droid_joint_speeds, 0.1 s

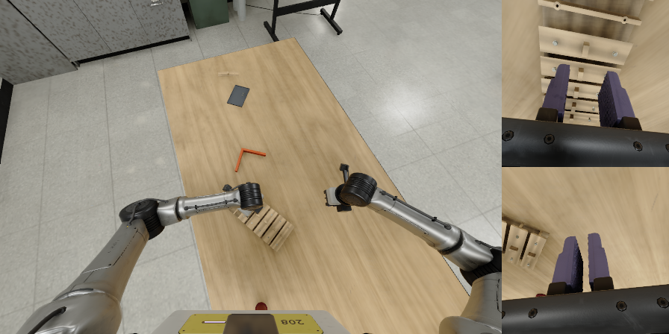R joints 22 61 -51 125 53 -86 54, 342 -302 949, 0 0 -100, 1 -100 0, 10. L joints 37 18 -81 104 39 -93 -49, 335 2 875, -1 0 -100, 77 -64 -1, 34. Torso joints 489. Base. Head 0 69. Camera 216 0 1612, 37 0 -93, 0 -100 0

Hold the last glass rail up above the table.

[0.03, -0.03, 0.00, -0.03, 0.01, -0.02, -0.01, 0.89, 0.02, 0.01, 0.01, -0.02, 0.01, 0.00, -0.02, 0.64, 0.000, 0.031, 0.010, -0.02, 0.00, 0.00]
